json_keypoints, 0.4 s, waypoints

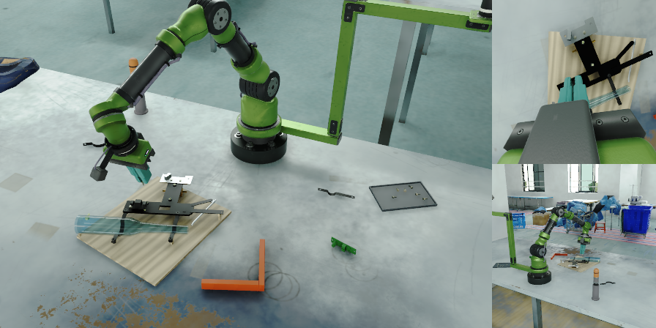R 375 -143 116, -35 0 -94, -8 100 3, 6. Camera 1054 430 787, -73 -33 -60, -41 91 0
{"arm": {"points": [416.5, -142.5, 228.8, 375.7, -155.8, 115.9, 373.7, -129.7, 116.6]}}

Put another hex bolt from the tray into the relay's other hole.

{"arm": {"points": [415.7, -142.0, 196.6, 374.8, -152.2, 83.8, 373.2, -132.2, 84.3]}}
